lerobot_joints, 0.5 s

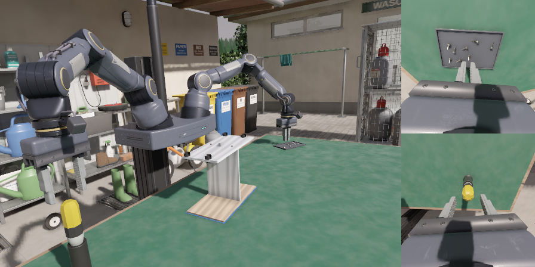R joints 61 47 22 46 -30 75 -51, 395 -695 221, -1 0 -100, 13 -99 0, 58. L joints 63 57 34 83 116 -50 -28, 413 513 38, -4 2 -100, -47 -88 0, 9. Torso joints 595. Base. Camera 929 -908 436, -61 76 -23, 79 61 -7
{"right_j1.pos": 61.5, "right_j2.pos": 47.2, "right_j3.pos": 21.5, "right_j4.pos": 45.9, "right_j5.pos": -30.0, "right_j6.pos": 74.7, "right_j7.pos": -51.4, "right_grip.pos": 53, "left_j1.pos": 63.2, "left_j2.pos": 57.2, "left_j3.pos": 33.8, "left_j4.pos": 82.7, "left_j5.pos": 115.7, "left_j6.pos": -49.8, "left_j7.pos": -28.4, "left_grip.pos": 9, "t1.pos": 594.7, "forward.pos": 0.0, "left.pos": 0.0, "turn_left.pos": 0.0}

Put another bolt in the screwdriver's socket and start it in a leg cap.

{"right_j1.pos": 61.7, "right_j2.pos": 48.4, "right_j3.pos": 21.4, "right_j4.pos": 46.1, "right_j5.pos": -30.3, "right_j6.pos": 73.3, "right_j7.pos": -52.2, "right_grip.pos": 53, "left_j1.pos": 63.2, "left_j2.pos": 57.2, "left_j3.pos": 33.8, "left_j4.pos": 82.7, "left_j5.pos": 115.7, "left_j6.pos": -49.8, "left_j7.pos": -28.4, "left_grip.pos": 9, "t1.pos": 594.7, "forward.pos": 0.0, "left.pos": 0.0, "turn_left.pos": 0.0}
